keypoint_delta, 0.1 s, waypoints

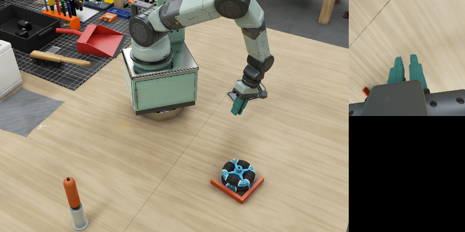R 242 1002 1162, -30 94 -16, 78 34 52, 13. Camera 1082, 0 66 75, 100 0 0

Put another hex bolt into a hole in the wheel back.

R551537589459479594445462614
